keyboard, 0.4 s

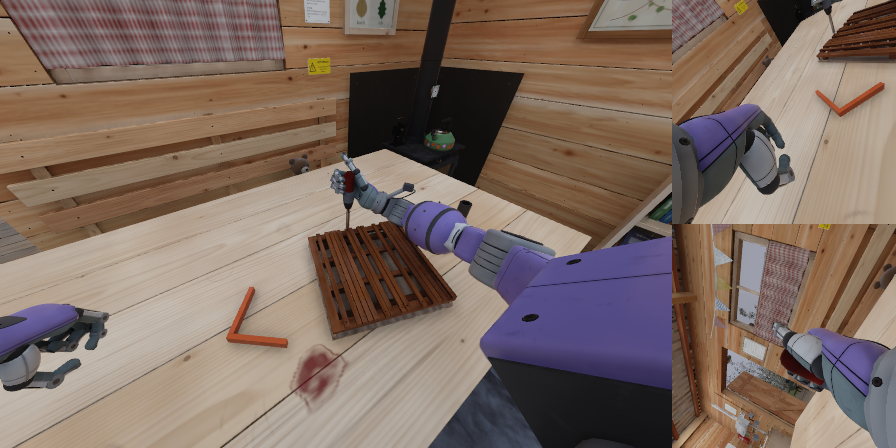R -14 281 523, -84 -35 -41, -39 -11 91, 0, tips 68 94 79, 22 45 84, 5 39 77, -11 37 70. L -379 372 135, -1 100 0, -9 0 -100, 4, tips 18 -33 106, 18 -61 108, 7 -44 74, -10 -40 66. Base. Head -35 39. Camera 514, 0 63 77, 100 0 0

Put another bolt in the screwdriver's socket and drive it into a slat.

R> r2 s1
